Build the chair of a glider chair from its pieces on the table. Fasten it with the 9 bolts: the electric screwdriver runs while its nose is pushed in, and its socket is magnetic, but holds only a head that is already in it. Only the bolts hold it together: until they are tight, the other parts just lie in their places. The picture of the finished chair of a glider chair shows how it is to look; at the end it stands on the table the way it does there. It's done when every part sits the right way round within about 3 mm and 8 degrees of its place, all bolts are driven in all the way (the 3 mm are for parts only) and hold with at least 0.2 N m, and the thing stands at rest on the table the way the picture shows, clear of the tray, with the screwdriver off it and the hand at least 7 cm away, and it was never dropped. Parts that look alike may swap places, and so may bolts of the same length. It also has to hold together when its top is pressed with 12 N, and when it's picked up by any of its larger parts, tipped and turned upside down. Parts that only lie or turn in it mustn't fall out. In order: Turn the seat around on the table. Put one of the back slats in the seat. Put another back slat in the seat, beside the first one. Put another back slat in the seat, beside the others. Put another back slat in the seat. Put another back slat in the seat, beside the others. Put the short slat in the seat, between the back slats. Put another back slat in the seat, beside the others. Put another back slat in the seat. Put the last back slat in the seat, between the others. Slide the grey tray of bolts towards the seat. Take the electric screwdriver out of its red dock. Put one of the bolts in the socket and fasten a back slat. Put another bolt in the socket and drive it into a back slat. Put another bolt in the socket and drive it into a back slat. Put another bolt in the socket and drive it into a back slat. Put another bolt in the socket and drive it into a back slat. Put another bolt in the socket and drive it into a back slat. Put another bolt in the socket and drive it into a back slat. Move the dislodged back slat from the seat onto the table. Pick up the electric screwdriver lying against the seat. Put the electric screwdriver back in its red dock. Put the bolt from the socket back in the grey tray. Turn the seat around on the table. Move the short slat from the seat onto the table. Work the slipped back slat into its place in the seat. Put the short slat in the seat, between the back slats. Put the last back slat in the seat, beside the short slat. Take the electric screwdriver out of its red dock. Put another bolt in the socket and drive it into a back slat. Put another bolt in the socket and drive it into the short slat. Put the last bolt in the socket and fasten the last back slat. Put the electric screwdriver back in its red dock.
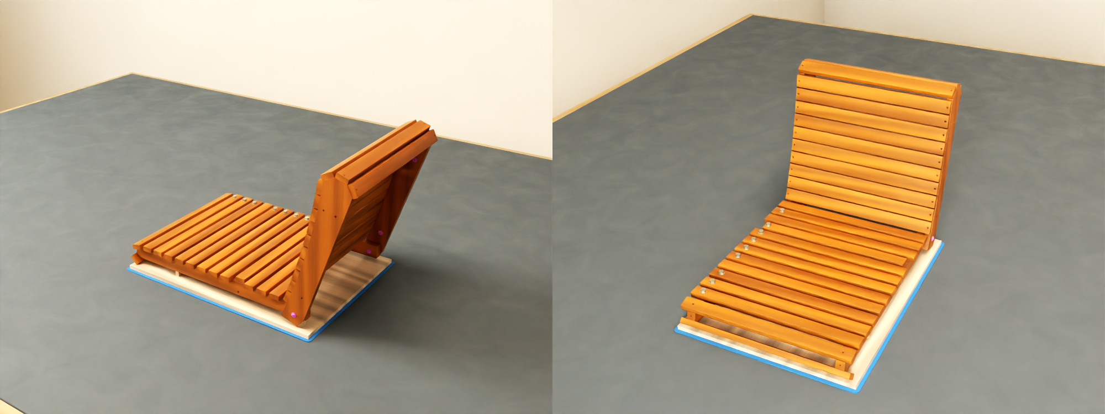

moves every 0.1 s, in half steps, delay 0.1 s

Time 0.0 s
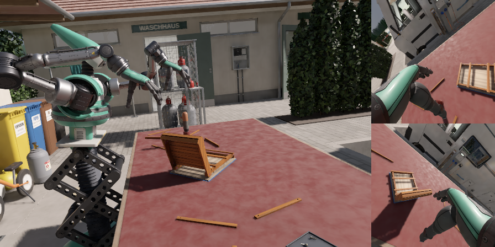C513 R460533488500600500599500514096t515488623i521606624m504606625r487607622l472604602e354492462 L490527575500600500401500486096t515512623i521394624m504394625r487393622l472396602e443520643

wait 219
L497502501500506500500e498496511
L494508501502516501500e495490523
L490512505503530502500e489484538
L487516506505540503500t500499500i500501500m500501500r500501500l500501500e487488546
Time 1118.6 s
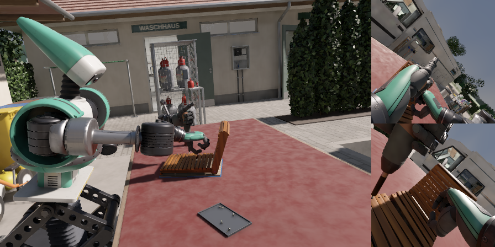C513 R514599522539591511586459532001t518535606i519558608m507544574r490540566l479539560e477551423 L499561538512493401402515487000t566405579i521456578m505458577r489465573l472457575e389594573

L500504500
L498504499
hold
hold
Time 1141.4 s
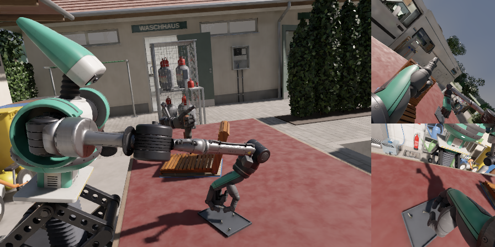C513 R520615423489595471406500533001t518535606i519558608m507544574r490540566l479539560e477548403 L500565537512495401402515487000t566405579i521458576m505458577r489465573l472457575e390595572

R493512486e497498493 L498452499
R494516487 L498470499500500500500
R498518492 L500488500
R499516497
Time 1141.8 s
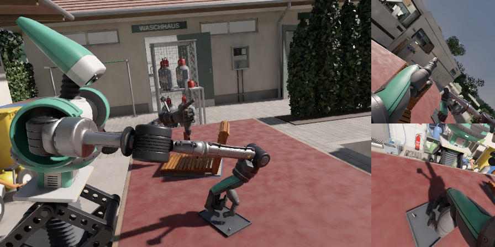C513 R519618420490595470405500532001t518535606i519558608m507544574r490540566l479539560e477547402 L500557537512493401402515487000t566405579i521458576m505458577r489465573l472457575e391593574

L500498500
hold
hold
hold
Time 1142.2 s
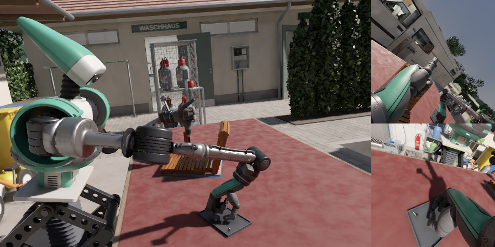C513 R519620420490595470405500532001t518535606i519558608m507544574r490540566l479539560e477549402 L500556537512493401402515487000t566405579i521458576m505458577r489465573l472457575e391593574

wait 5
R497502501
R497504501
R498506499500498500500
R500506500
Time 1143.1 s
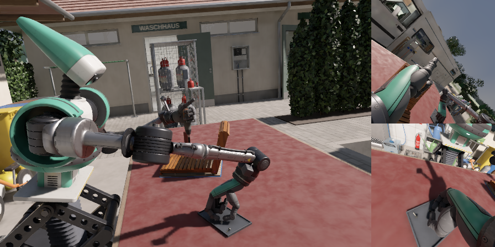C513 R519620420490595470405499532001t518535606i519558608m507544574r490540566l479539560e477549402 L500556537512493401402515487000t566405579i521458576m505458577r489465573l472457575e391593574

R500506500
R500504500
R498504499
R498504499
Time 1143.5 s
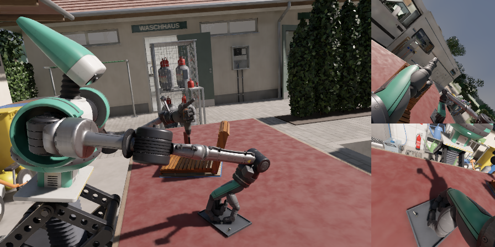C513 R519621420490595470405499531000t518536606i519558608m507544574r490540566l479539560e477550403 L500556537512493401402515487000t566405579i521458576m505458577r489465573l472457575e391593574

R500498500
R500498500
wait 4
R498500499
R498502499
Rt500502500i500498500
R498504499t500502499i500498499m500500499r500500499
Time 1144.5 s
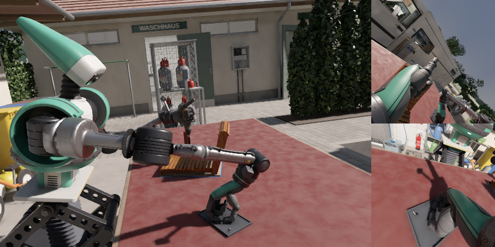C513 R519621420490595470405500531000t518536606i519558608m507544574r490540566l479539560e477550403 L500556537512493401402515487000t566405579i521458576m505458577r489465573l472457575e391593574

Rt500504498i500496498m500500497r500500497l500500498
Rt500505497i501495497
Rt500504498i501496498m500500497r500500497l501500497
Rt500503499m500500497r500500497
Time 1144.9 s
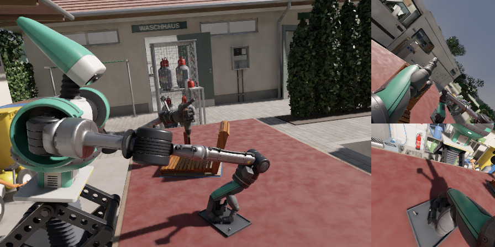C513 R519622420490595470405500531000t518540604i519554605m507544572r490540564l479539558e477550403 L500556537512493401402515487000t566405579i521458576m505458577r489465573l472457575e391593574

R500500500i500497500m500500497l501500498
Rt500503500m500500497r500500497l500500498
Rm500500497l500500498
R500500500t501504499i501496499m500500497r500501497l500500498
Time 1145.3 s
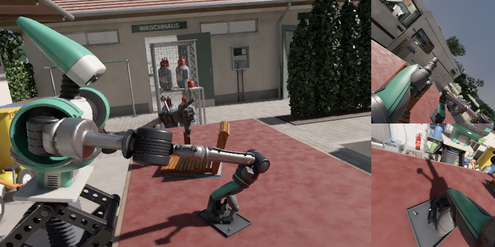C513 R519622420490595470405499531000t518540605i519553606m507544568r490540560l479539555e477550403 L500556537512493401402515487000t566405579i521458576m505458577r489465573l472457575e391593574

R500498500i501496498m500500497r500501497l500501498
R500492500t501505498m500500497l500501498
R498488499t500505498r500501498l500501498
R498484499m500501498
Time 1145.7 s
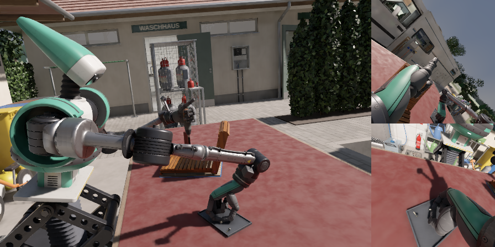C513 R519621420490595470405499531000t518540605i519553607m507544564r490541557l479540553e477550403 L500556537512493401402515487000t566405579i521458576m505458577r489465573l472457575e391593574

R498484499r500501499l500501499
R500482500r499501499l500501499
R500484500i501495497
Rr500501499
